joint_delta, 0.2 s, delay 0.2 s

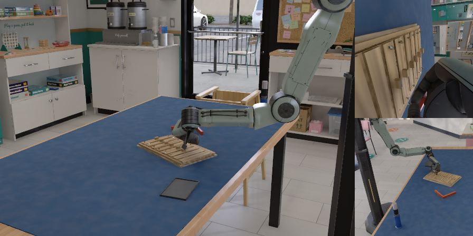R joints 14 13 75 -58 -81 26, 495 -306 55, -57 -49 -67, 65 -76 1, 0, tips 22 46 129, 25 66 131, 8 53 84, -13 49 75. Torso joints 705. Base. Camera 757 1294 637, -12 -95 -28, -99 12 -1

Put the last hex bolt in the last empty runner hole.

R515456500431591442500t500501499i500498499m500500500r500500501 B500500500
